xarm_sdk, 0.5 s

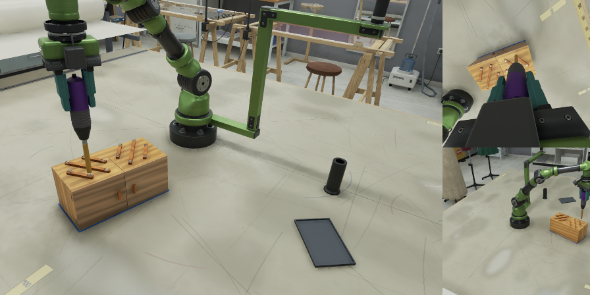R 486 57 1071, 1 2 -100, 91 -42 0, 37. Camera 879 607 1348, -75 -42 -51, -52 85 6
arm.set_servo_cartesian([486.4, 56.7, 1071.0, 179.8, -1.4, 64.9])
arm.set_gripper_position(333)

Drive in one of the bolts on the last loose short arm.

arm.set_servo_cartesian([481.6, 47.7, 1065.6, 179.8, -1.4, 64.9])
arm.set_gripper_position(243)
